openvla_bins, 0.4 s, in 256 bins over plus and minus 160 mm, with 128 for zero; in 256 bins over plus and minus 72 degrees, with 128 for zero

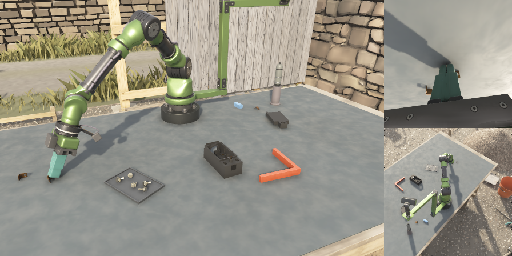R -404 131 848, -34 94 11, 65 32 -69, 0. Camera 493, -1 -90 -43

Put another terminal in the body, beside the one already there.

133 114 123 132 125 128 1
